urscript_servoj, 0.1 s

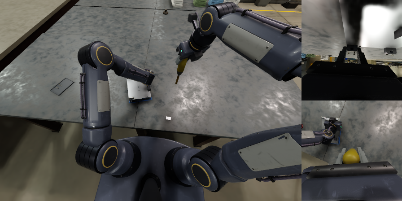R joints -30 12 -4 91 -17 62 -1, 478 -93 340, 35 20 -91, 48 -88 0, 34. L joints -8 57 9 95 -118 47 -57, 644 123 57, 73 23 -64, -29 96 0, 32. Torso joints 454. Base. Camera 40 7 692, 51 5 -86, 11 -99 0
servoj([-0.5161, 0.2085, -0.0742, 1.5912, -0.2943, 1.0786, -0.0138]) # right
rq_move(176) # right
servoj([-0.1345, 0.9886, 0.1559, 1.6588, -2.0562, 0.8116, -0.9948]) # left
rq_move(182) # left
set_torso([0.454])
set_base([0.000, 0.000, 0.0000])

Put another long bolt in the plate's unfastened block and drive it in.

servoj([-0.4953, 0.2463, -0.0783, 1.5443, -0.2823, 1.0805, -0.0428]) # right
rq_move(254) # right
servoj([-0.1335, 0.9903, 0.1554, 1.6574, -2.0556, 0.8103, -0.9953]) # left
rq_move(208) # left
